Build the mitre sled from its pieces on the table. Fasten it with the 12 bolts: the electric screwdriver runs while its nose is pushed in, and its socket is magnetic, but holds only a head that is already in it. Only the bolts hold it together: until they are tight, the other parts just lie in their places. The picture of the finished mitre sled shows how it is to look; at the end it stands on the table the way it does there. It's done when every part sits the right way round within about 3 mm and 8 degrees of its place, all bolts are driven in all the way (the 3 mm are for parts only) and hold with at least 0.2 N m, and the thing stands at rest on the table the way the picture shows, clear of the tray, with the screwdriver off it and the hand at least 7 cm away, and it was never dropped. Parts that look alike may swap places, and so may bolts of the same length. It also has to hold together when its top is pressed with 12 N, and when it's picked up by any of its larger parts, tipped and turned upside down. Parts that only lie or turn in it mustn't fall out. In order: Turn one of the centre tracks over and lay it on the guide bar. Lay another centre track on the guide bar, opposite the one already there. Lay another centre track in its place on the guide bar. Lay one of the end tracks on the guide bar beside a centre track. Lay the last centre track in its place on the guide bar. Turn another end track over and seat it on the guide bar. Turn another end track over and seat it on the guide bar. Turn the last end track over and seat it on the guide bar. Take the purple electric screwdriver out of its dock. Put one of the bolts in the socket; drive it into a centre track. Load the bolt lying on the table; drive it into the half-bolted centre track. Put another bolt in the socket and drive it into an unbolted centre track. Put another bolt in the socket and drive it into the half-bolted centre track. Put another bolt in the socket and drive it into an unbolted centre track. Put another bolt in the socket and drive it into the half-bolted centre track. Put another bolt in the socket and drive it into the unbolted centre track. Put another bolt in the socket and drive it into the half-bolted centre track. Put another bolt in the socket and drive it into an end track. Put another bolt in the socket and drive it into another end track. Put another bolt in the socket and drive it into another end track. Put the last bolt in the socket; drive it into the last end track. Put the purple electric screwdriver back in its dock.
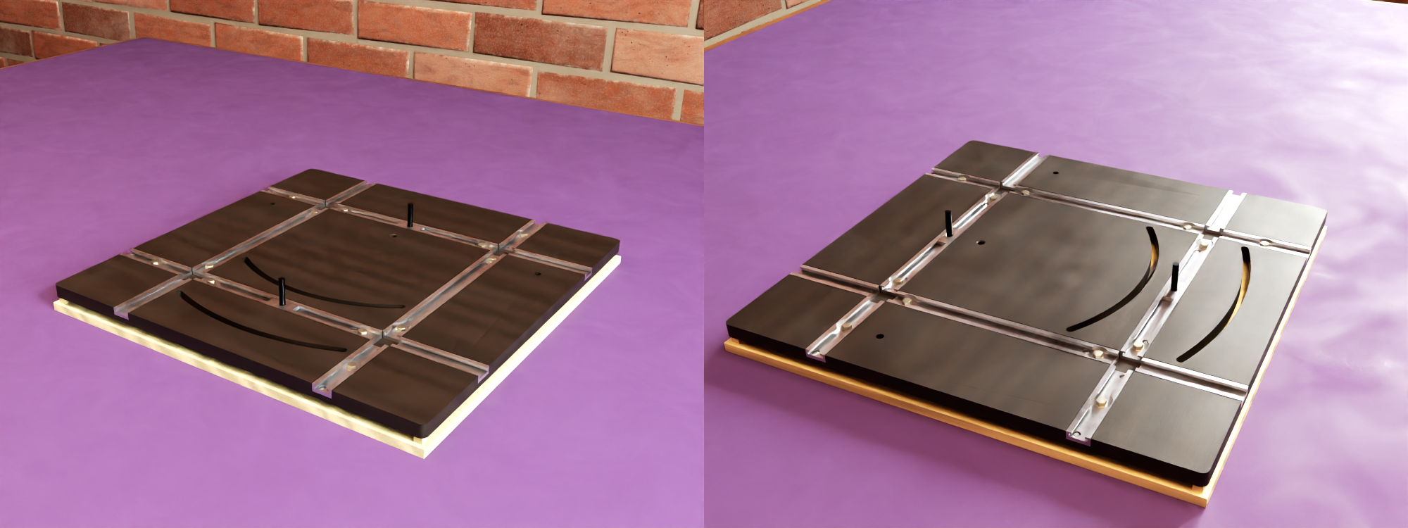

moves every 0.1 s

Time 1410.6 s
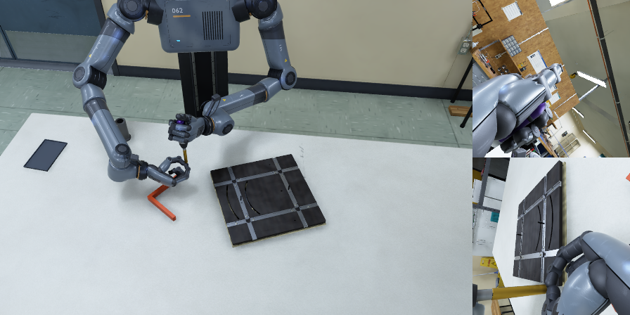C545 R461744481577493563555558439000t517539607i524551609m506544568r487541560e375701542 L446698482404472499492523597000t569406579i525454584m506465571r487463571e547722574

L499501502
hold
L499500500
hold
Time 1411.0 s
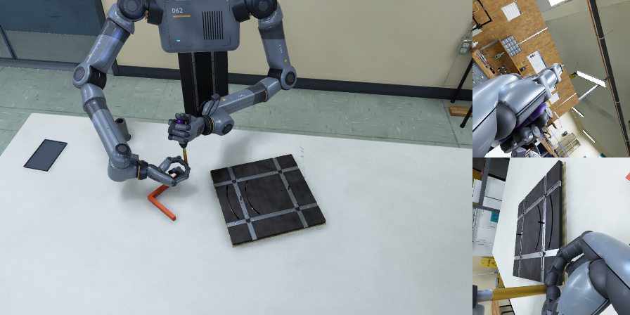C545 R461744481577493563555558439000t517539607i524551609m506544568r487541560e375701542 L446698482404472499492523597000t569406579i525454584m506465571r487463571e547722574

L500500499
hold
L501499500
hold
hold
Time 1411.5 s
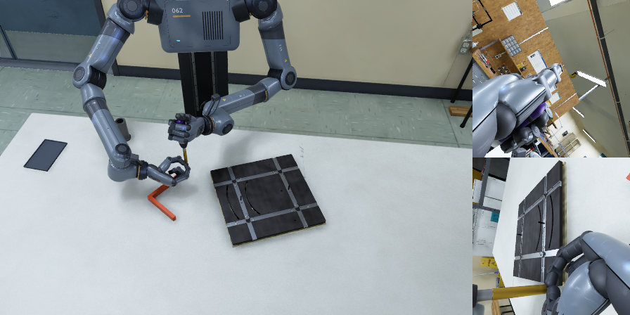C545 R461744481577493563555558439000t517539607i524551609m506544568r487541560e375701542 L446698482404472499492523597000t569406579i525454584m506465571r487463571e547722574

L500500501
hold
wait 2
Le506496494
L500499500
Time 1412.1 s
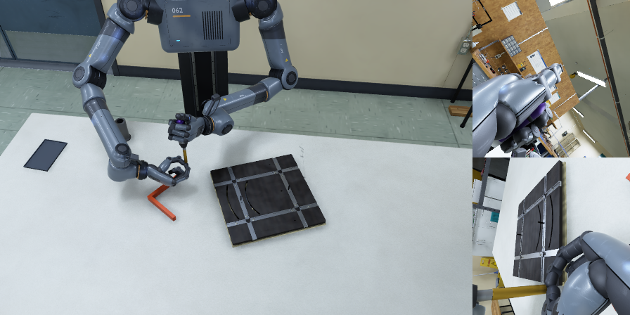C545 R461744481577493563555558439000t517539607i524551609m506544568r487541560e375701542 L446698482404472499493523597000t569406579i525454584m506465571r487463571e548721573

hold
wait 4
Ri500496497
Rt500501500i500499499
Rt500499500i500501500
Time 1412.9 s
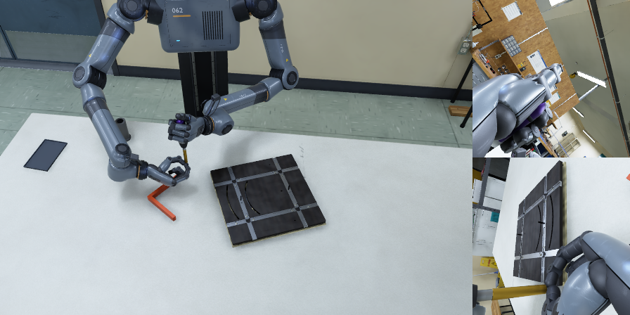C545 R461744481577493563555558439000t517540607i524551609m506544568r487541560e375700542 L446698482404472499492523597000t569406579i525454584m506465571r487463571e548721573

Rt500498500
Rt500497500i500502500
Rt500497500i500503500
Rt500494500i500507500m500500501r500500501
Ri501507500m500500504r500499503
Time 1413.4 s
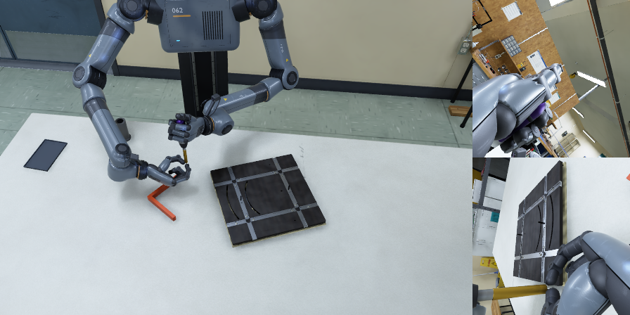C545 R461744481577493563555558439000t517535607i525556609m506544569r487541561e375700542 L446698482404472499492523597000t569406579i525454584m506465571r487463571e548721573

Rm500500505r500499505
Rt500499500m500500505
Rr500500503
Rm500500502r500500502 L500497500
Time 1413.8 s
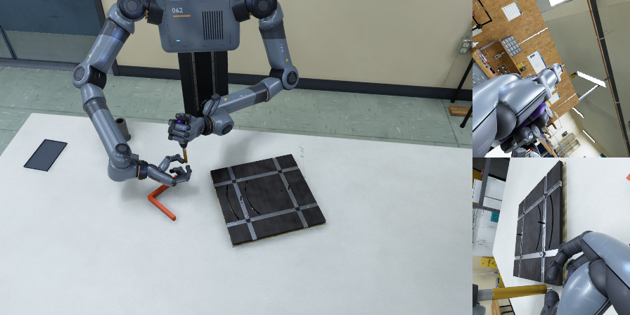C545 R461744481577493563555558439003t517532607i525560609m506544574r487540566e375700542 L446698482404472499492523597000t569406579i525454584m506465571r487463571e548721573

L500495500
L500493500
L500492501
L500493501
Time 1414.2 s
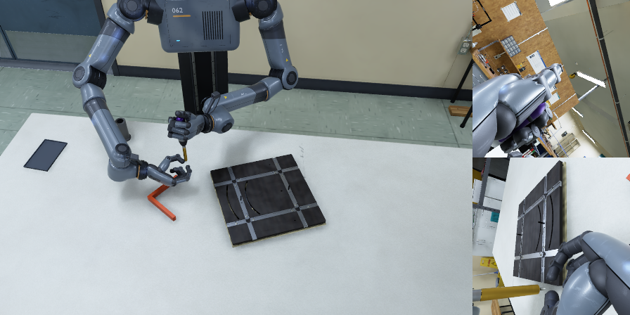C545 R461744481577493563555558439003t517532607i525560609m506544575r487540566e375700542 L446695482404472499492523597000t569406579i525454584m506465571r487463571e548721573

L500495500
L500496500
hold
hold
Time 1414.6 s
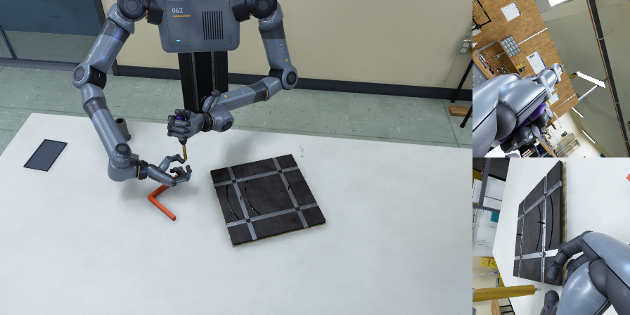C545 R461744481577493563555558439003t517532607i525560609m506544575r487540566e375700542 L446694482404472499492523597000t569406579i525454584m506465571r487463571e548721573

L500500500
hold
hold
hold
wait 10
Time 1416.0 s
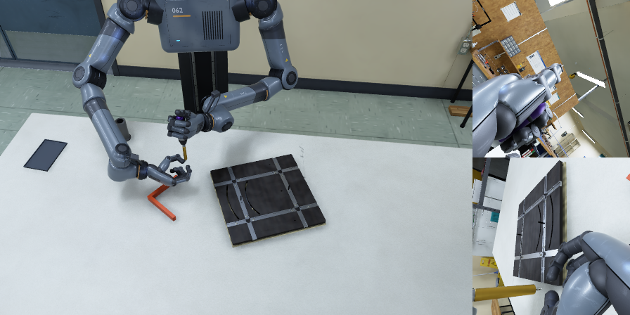C545 R461744481577493563555558439003t517532607i525560609m506544575r487540567e375700542 L446694482404472499492523597000t569406579i525454584m506465571r487463571e548721573

hold
hold
hold
hold
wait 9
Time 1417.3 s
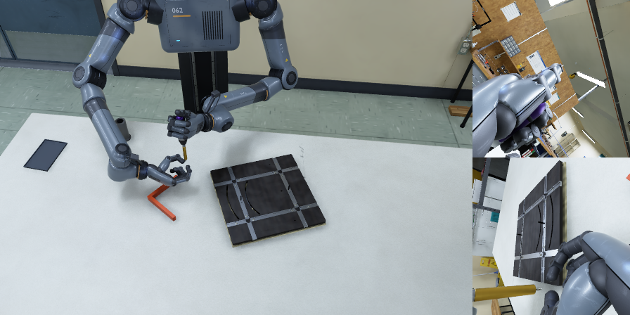C545 R461744481577493563555558439003t517532607i525560609m506544575r487540567e375700542 L446694482404472499492523597000t569406579i525454584m506465571r487463571e548721573

hold
hold
hold
hold
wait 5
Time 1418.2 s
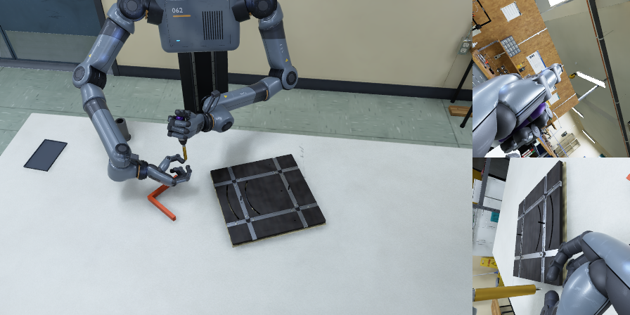C545 R461744481577493563555558439003t517532607i525560609m506544575r487540567e375700542 L446694482404472499492523597000t569406579i525454584m506465571r487463571e548721573

hold
hold
L502499501
R500500500 L506499501500499500500
R498500499 L509500501500498500500
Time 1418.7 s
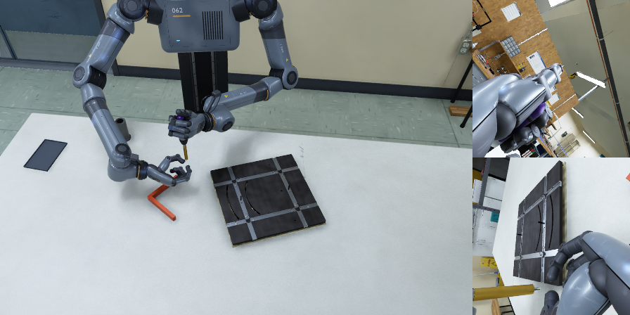C545 R461744481577493563555558439003t517532607i525560609m506544575r487540567e375700542 L447694482404472498492523597000t569406579i525454584m506465571r487463571e548721574

R497500498 L510501501500498500500
R494500495499500501500 L513502501500497500500
R492499493498499502500 L517502501500496499500
R490494489495498505500 L520503501500495499500
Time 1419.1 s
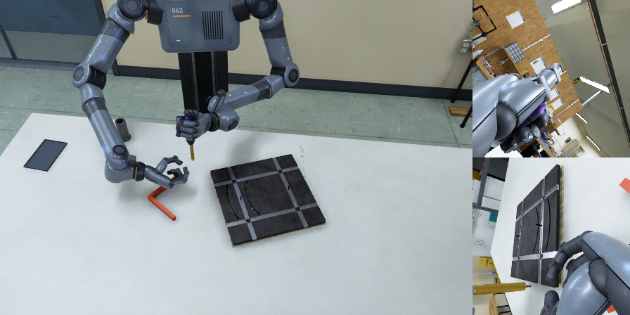C545 R459744479577495563554558439003t517532607i525560609m506544575r487540567e375700541 L453695482404472494487523597000t569406579i525454584m506465571r487463571e550721578

R490488486492497509500 L522504502500495500500
R490481485488496513500 L523505502500494500500
R491475485485494516500 L524506502500494500500
R492470484482493519500e485466487 L525508502499494500500
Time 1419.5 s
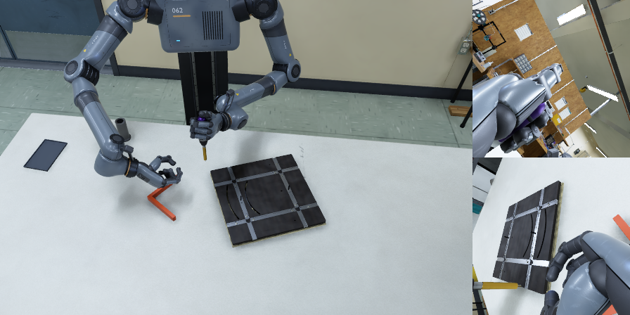C545 R454737473572520567548556432003t517532607i525560609m506544575r487540567e371691536 L464698482405472485479522595000t569406579i525454584m506465571r487463571e553721586

R492467484480493520500 L526510501499494500500
R493467484479493519500 L525512502500494500500
R493467484478493519500 L524512502500494500500
R493467485477494519500 L520512501500495499500
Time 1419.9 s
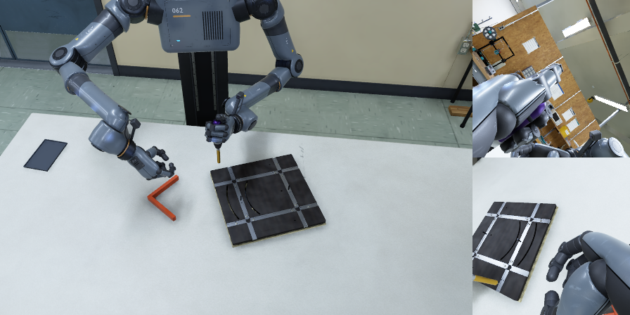C545 R450725465552560561540546420003t517532607i525560609m506544575r487540567e366677532 L475703482407471477470523593000t569406579i525454584m506465571r487463571e556720592

R493468485477495518500 L517514501500496499500
R493469486477495518500 L514514501500497500500
R494469486476496518500 L512513501500497500500
R494469487476496517500 L509512501
